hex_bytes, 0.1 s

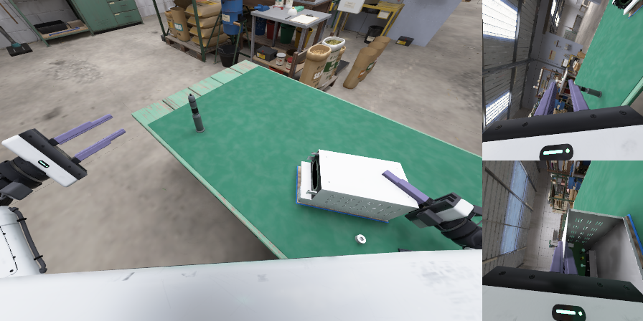R 477 457 269, -53 0 85, 0 100 0, 0. L -336 289 323, 63 0 78, 36 89 -29, 32. Base. Camera 590, 0 81 58, 100 0 0

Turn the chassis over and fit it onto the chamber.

81380A81681F8177F9FFC800800800800800800BFD800800800
